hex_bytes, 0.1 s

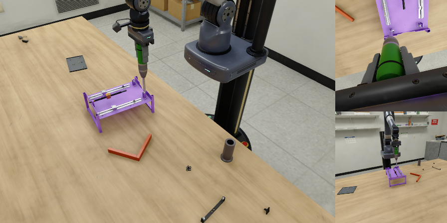R -95 559 933, 1 100 0, -59 0 81, 37. Base. Camera 842, 1 67 74, 100 -1 0

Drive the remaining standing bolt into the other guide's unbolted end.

7F7802792800800800FFF800800800
